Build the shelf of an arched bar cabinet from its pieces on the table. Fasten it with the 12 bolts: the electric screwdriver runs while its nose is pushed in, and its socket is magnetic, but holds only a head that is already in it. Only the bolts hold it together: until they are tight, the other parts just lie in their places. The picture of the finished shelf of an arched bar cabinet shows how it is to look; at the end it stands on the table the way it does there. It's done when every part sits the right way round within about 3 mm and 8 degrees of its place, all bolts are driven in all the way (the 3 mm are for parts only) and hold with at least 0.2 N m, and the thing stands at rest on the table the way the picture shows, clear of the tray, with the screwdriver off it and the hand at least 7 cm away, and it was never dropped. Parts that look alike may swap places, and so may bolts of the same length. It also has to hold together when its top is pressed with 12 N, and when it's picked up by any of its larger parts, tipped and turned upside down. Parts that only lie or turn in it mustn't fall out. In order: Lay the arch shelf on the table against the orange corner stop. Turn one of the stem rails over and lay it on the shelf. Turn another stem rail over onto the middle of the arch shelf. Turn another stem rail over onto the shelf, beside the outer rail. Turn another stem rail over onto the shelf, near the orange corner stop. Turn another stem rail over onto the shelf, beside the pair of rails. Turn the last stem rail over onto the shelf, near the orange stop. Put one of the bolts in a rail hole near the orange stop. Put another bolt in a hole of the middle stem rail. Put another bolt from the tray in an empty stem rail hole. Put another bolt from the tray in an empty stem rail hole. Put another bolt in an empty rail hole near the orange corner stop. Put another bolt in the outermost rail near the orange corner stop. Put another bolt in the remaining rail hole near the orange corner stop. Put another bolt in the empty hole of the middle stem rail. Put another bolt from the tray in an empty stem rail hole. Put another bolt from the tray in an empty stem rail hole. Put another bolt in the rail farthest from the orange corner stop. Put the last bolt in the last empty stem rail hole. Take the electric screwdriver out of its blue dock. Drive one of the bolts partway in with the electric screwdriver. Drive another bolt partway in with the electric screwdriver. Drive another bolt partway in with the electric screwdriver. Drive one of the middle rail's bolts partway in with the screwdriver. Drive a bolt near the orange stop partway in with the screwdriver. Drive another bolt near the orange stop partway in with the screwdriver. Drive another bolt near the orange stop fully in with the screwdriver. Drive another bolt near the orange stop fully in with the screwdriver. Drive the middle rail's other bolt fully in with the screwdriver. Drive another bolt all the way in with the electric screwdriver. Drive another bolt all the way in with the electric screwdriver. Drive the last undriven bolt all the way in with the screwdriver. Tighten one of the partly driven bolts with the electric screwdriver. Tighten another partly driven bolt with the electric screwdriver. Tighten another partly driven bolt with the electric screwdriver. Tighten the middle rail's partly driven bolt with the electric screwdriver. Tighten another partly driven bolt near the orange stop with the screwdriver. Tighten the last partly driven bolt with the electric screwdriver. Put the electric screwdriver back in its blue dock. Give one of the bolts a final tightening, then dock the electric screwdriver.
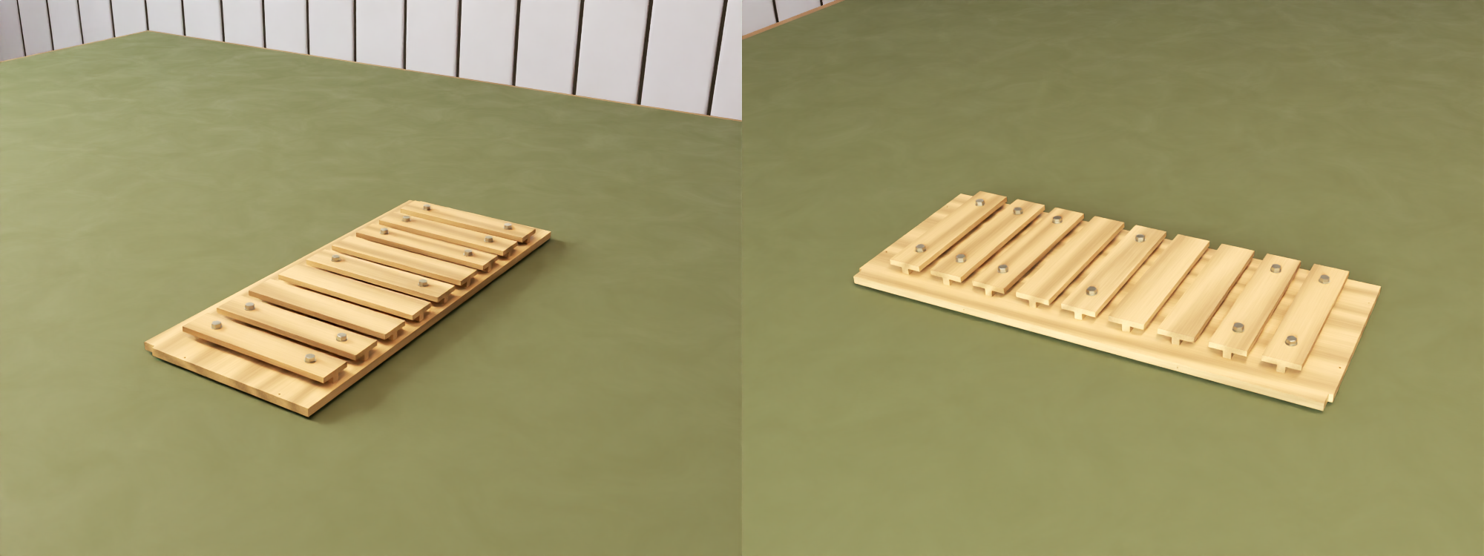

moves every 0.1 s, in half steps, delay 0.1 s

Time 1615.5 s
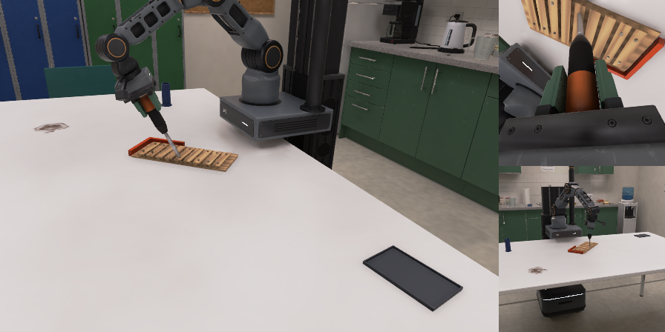C524 R433577513542589518410544492033e468494555

R500486500
R500484500
R500484500
R499480502500502500500
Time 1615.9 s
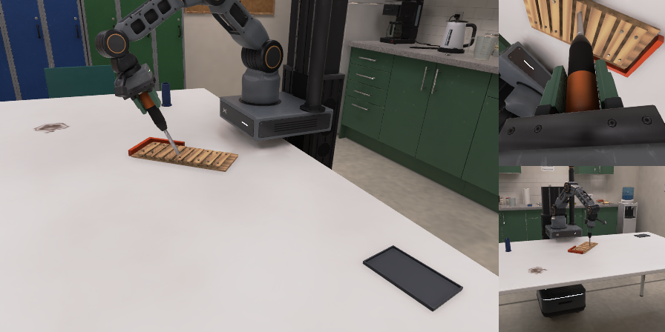C524 R433574513542589518410544492033e469493556

R497476505501504504500
R494476508502508512500
R491480513503514518500
R490482516503520524500
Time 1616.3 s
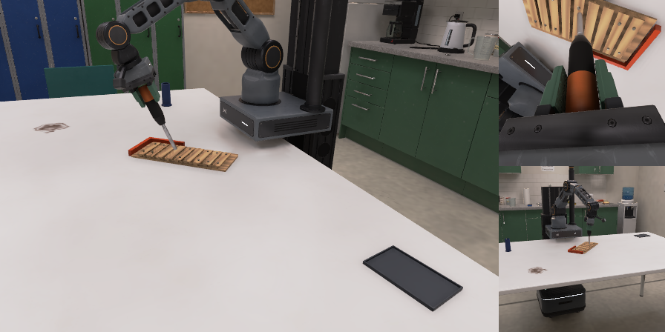C524 R432569515536592516407536499033e471489559

R488484516502522529500
R490486516503524530500
R490490514503524530500
R491494511502522527500
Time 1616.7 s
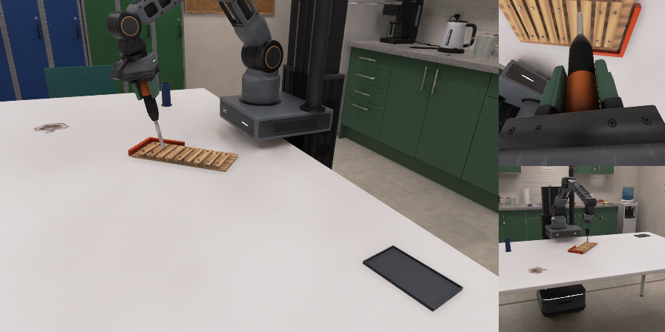C524 R429567518517598514402514517033e477483563

R492494509503518522500
R495496506503512518500
R497496503502508512500
hold
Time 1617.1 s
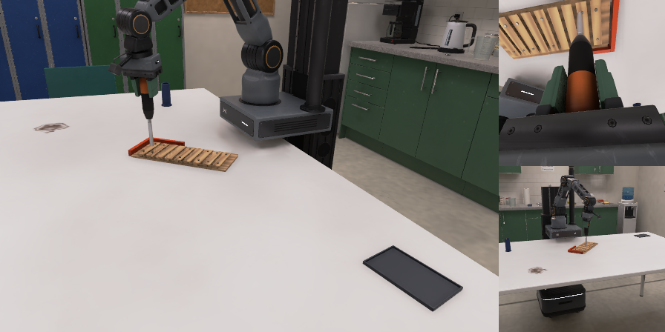C524 R428567520504599514404501527033e481480565

R498498501
R500498500500500500500
hold
R500498500
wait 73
R501500502500506500500
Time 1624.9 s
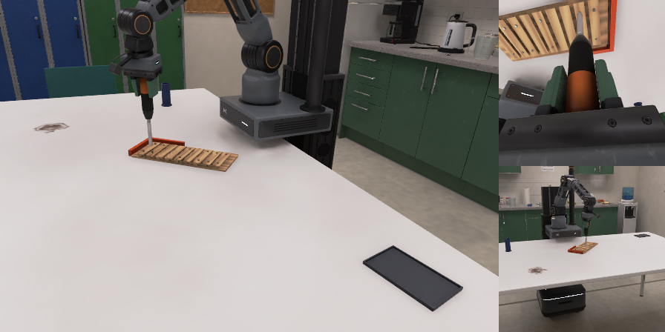C524 R428567520504599514404500527033e481480565

R501504502500512500500
R501508504500514500500
R501508504500514500500
R504506505500516500500
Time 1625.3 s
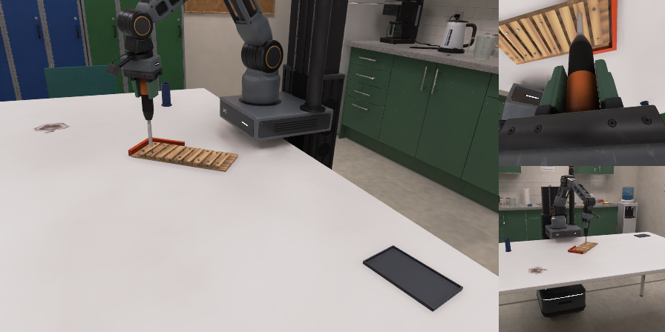C524 R428568520505599514406500535033e480480565

R504506505500516500500
R501506504500514500500
R501506502500514500500
R501508502500510500500
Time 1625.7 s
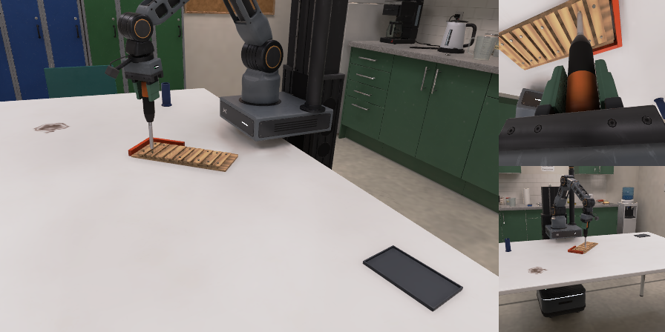C524 R428570521507599513411500546033e480480565

R501508502
R500506500
R500504500
hold
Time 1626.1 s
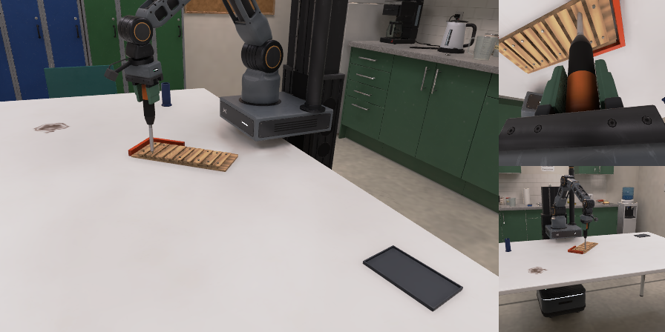C524 R428572521507599513413500549033e479481565

R500500500
R500500500
R500502500
hold
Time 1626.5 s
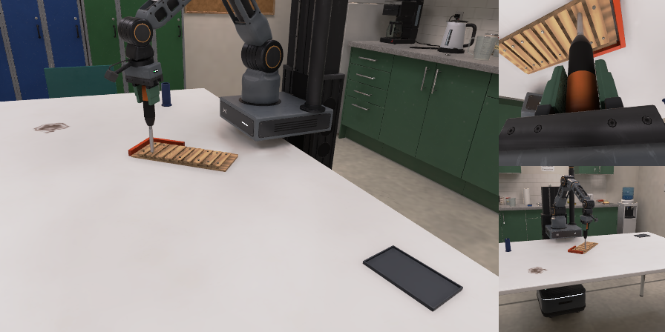C524 R428572521507599513413500548033e479481565

R500500500
R500502500
hold
hold
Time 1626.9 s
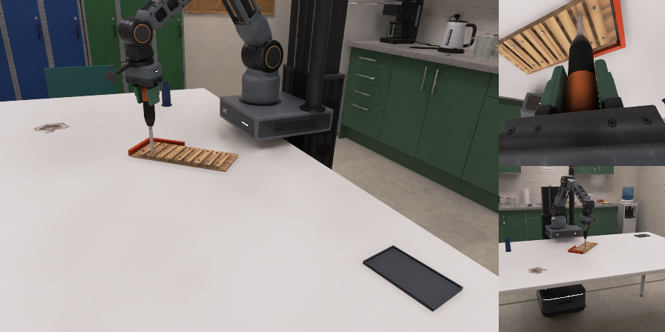C524 R428572521507599513412500548033e479481565

R500498500
hold
hold
hold
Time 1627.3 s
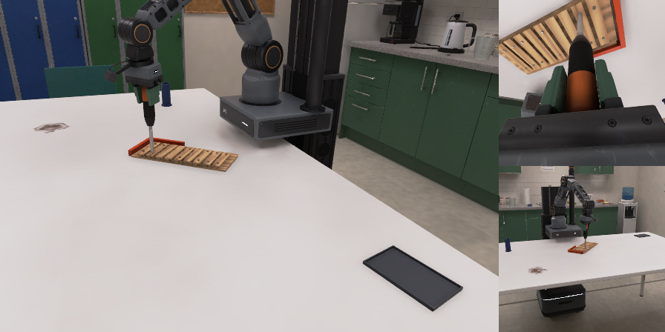C524 R428572521507599513412500548033e479481565

hold
hold
hold
hold
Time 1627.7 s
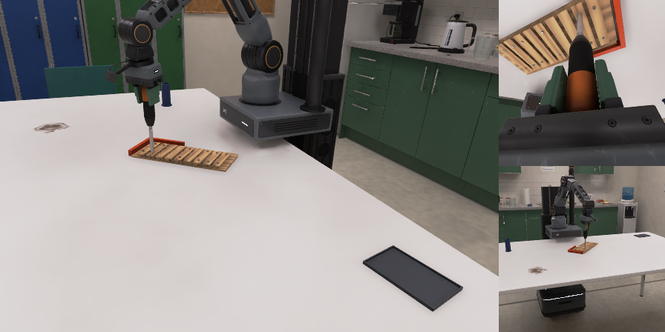C524 R428572521507599513413500548033e479481565

hold
hold
hold
hold
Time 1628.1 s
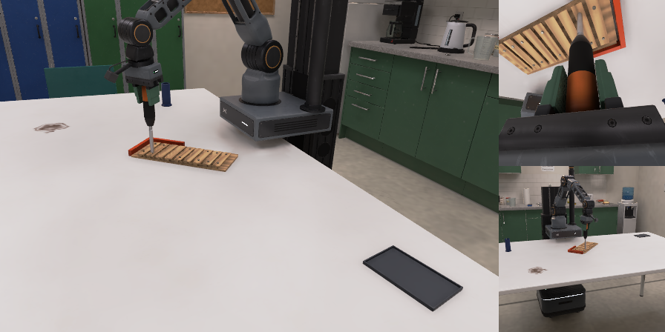C524 R428572521507599513412500548033e479481565

hold
hold
hold
hold
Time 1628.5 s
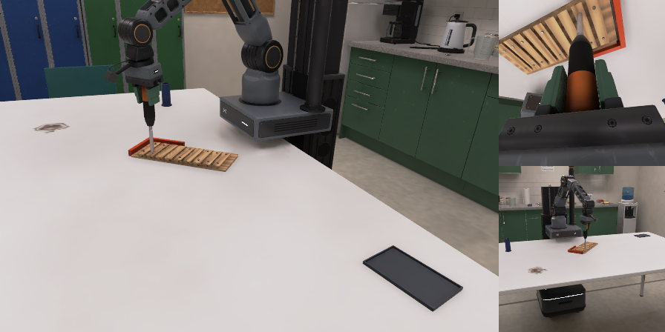C524 R428572521507599513413500548033e479481565

hold
hold
hold
hold
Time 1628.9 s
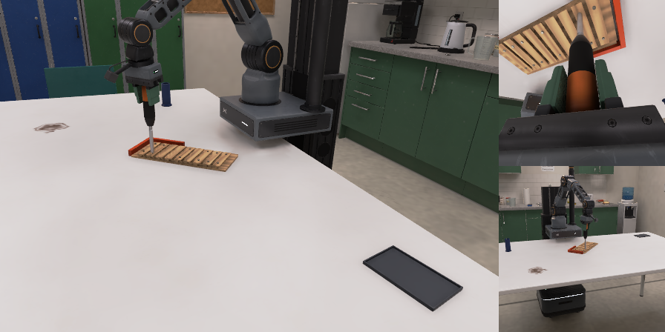C524 R428572521507599513412500548033e479481565

hold
R500500500
R500502500
R500504500
R500506500
